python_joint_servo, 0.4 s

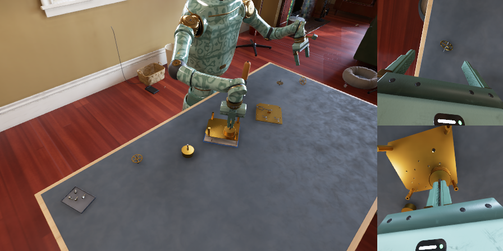R joints 73 53 -65 80 109 -110 115, 548 -385 106, 0 0 -100, 82 57 0, 5. L joints 26 49 -5 120 88 -130 69, 481 398 155, 39 14 -91, 2 -99 -14, 110. Torso joints 284. Base. Camera 1032 -1094 866, -55 49 -68, 67 74 0
right.servo_j([1.276, 0.921, -1.129, 1.391, 1.910, -1.921, 1.999])
right.gripper.move(0.005)
left.servo_j([0.451, 0.848, -0.079, 2.100, 1.531, -2.270, 1.210])
left.gripper.move(0.110)
torso.move(0.284)
base.move(0.000, 0.000, 0.000)

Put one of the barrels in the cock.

right.servo_j([1.271, 0.923, -1.128, 1.393, 1.904, -1.914, 1.994])
right.gripper.move(0.000)
